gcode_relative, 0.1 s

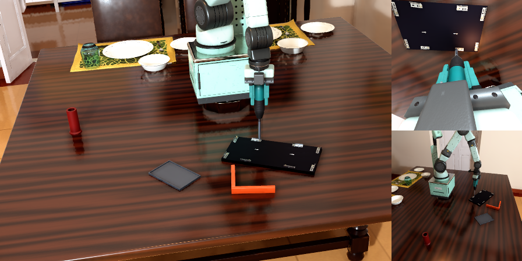R 350 56 168, 0 0 -100, -27 -96 0, 35. Camera 1885 -324 947, -87 9 -49, 14 99 -6

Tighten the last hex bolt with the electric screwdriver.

G91 G1 X0.3 Y-0.6 Z0.4 A0.0 B0.0 C0.0 S25.2
